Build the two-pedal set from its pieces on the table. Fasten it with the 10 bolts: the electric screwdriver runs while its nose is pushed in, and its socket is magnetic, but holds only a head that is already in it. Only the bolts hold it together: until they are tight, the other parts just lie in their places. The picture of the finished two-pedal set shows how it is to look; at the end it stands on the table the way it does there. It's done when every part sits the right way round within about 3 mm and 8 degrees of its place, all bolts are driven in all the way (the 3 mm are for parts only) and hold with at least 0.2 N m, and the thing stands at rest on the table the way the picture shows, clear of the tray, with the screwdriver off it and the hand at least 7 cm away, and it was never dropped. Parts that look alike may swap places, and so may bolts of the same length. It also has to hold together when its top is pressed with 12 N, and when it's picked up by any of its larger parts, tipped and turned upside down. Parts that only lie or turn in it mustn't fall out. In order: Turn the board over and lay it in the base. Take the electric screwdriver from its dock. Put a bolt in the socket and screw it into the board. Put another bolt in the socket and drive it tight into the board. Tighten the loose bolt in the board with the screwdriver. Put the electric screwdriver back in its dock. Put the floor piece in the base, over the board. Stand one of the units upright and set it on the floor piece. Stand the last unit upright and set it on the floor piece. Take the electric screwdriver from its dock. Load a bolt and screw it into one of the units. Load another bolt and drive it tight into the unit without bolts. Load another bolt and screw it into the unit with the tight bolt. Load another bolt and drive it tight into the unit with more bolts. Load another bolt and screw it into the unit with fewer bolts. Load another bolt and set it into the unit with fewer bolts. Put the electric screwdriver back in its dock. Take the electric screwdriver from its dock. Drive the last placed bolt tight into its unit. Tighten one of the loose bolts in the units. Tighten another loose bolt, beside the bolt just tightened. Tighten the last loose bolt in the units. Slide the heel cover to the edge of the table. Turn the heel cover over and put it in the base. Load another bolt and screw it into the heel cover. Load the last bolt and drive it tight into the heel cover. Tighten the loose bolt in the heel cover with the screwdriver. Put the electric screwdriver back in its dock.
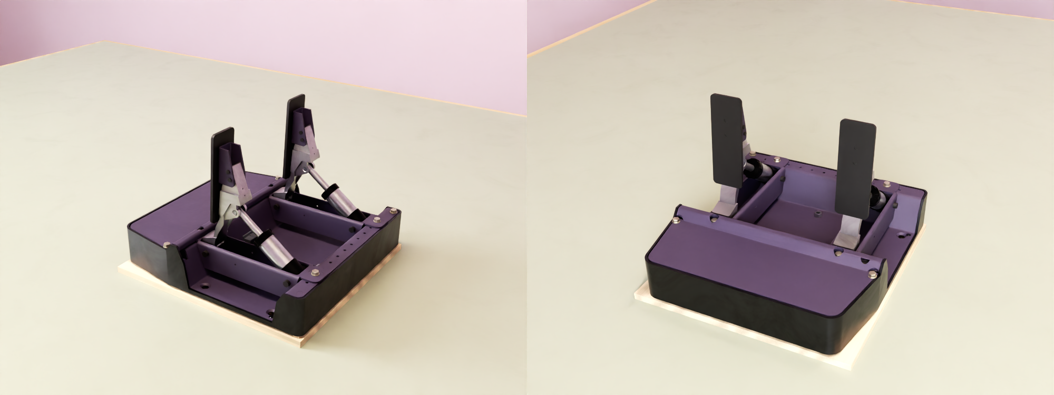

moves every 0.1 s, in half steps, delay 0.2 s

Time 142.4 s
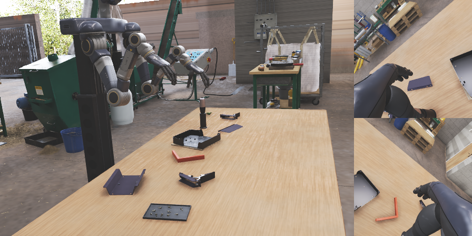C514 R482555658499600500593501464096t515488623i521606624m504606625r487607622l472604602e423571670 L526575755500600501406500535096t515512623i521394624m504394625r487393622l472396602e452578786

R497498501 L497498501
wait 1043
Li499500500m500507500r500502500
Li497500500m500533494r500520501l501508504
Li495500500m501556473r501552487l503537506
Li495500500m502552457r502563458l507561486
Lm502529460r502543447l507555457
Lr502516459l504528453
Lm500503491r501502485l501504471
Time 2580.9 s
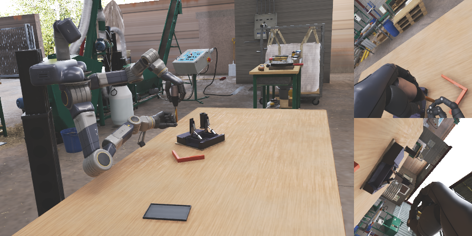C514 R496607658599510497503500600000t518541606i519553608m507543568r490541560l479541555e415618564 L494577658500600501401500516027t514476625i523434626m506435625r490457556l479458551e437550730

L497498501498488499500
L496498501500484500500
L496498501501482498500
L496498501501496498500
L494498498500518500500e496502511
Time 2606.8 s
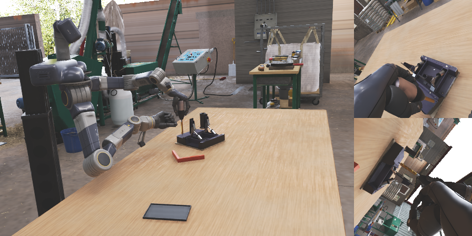C514 R496607658599510497503500600000t518541606i519553608m507543568r490541560l479541555e415618564 L500602692500600501405500468027t514476625i523434626m506435625r490457556l479458551e428563745

hold
hold
hold
hold
hold
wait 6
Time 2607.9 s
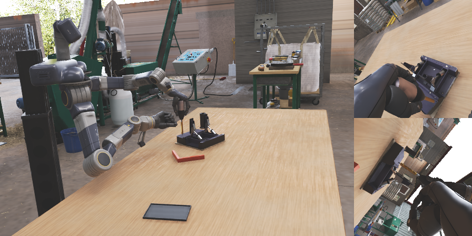C514 R496607658599510497503500600000t518541606i519553608m507543568r490541560l479541555e415618564 L500602692500600501405500468027t514476625i523434626m506435625r490457556l479458551e428563745

hold
hold
hold
hold
hold
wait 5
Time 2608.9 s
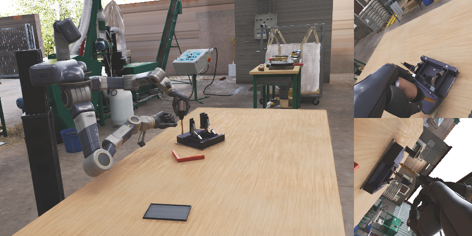C514 R496607658599510497503500600000t518541606i519553608m507543568r490541560l479541555e415618564 L500602692500600501405500468027t514476625i523434626m506435625r490457556l479458551e428563745

hold
hold
hold
hold
hold
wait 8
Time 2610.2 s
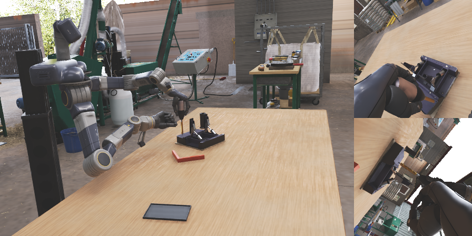C514 R496607658599510497503500600000t518541606i519553608m507543568r490541560l479541555e415618564 L500602692500600501405500468027t514476625i523434626m506435625r490457556l479458551e428563745

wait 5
Lm500507498
hold
hold
Lm500508497
hold
hold
hold
hold
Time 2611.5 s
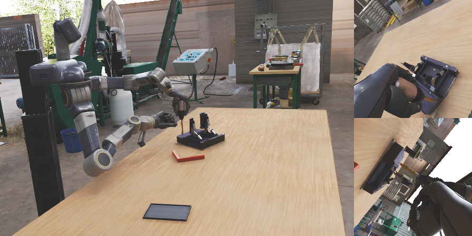C514 R496607658599510497503500600000t518541606i519553608m507543568r490541560l479541555e415618564 L500602692500600501405500468027t514476625i523434626m507434626r490457556l479458551e428563745

hold
hold
hold
hold
hold
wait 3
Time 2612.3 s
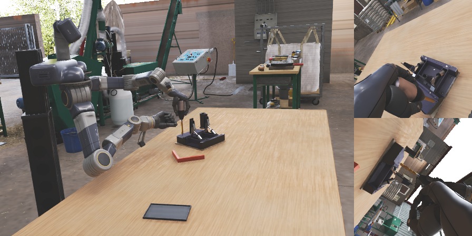C514 R496607658599510497503500600000t518541606i519553608m507543568r490541560l479541555e415618564 L500602692500600501405500468027t514476625i523434626m507434626r490457556l479458551e428563745

hold
hold
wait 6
Lt503478494
hold
hold
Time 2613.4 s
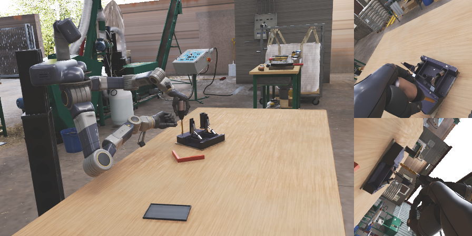C514 R496607658599510497503500600000t518541606i519553608m507543568r490541560l479541555e415618564 L500602692500600501405500468027t514476625i523434626m507434626r490457556l479458551e428563745

hold
hold
hold
hold
hold
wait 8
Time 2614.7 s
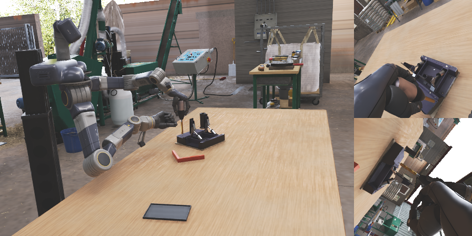C514 R496607658599510497503500600000t518541606i519553608m507543568r490541560l479541555e415618564 L500602692500600501405500468027t514476625i523434626m507434625r490457556l479458551e428563745

hold
hold
hold
hold
hold
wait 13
